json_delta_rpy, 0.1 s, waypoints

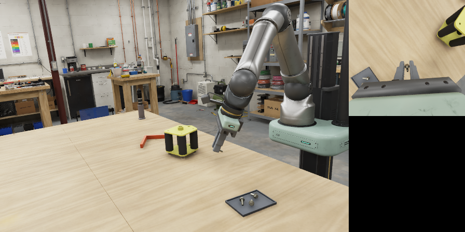R 605 109 114, 20 -34 -92, -53 -83 18, 13. Base. Camera 1106 738 426, -48 -85 -24, -86 50 -7

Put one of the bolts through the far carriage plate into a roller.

{"arm": {"position": {"x": -1.7, "y": -22.7, "z": 3.7}, "rotation": {"roll": -2.4, "pitch": -3.0, "yaw": -3.2}, "grip": 0.00}, "base": {"forward": 0.0, "left": 0.5, "turn_left": 0.0}}
